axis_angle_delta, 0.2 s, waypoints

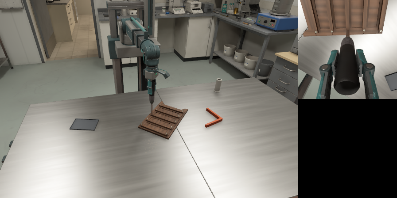R 670 10 195, 0 1 -100, 73 -69 -1, 31. Base. Camera 1616 -243 773, -81 20 -55, 24 97 0

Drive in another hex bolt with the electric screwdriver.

position: 0.1 0.1 -0.3; rotation: 0.94 0.17 -0.29 0.2; gripper: 0.0
base: 0.0 -0.1 0.0
